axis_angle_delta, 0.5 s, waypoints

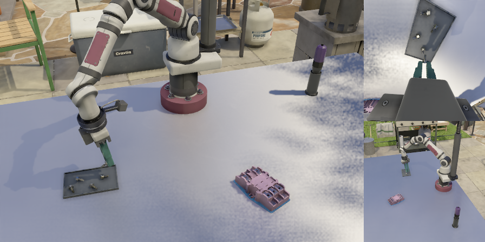R 311 -302 60, -10 14 -99, -97 -25 6, 10. Camera 1089 -298 744, -78 21 -59, 27 96 -1

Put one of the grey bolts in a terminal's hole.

position: 6.1 15.2 3.4; rotation: 0.88 -0.12 -0.46 34.3; gripper: 0.6
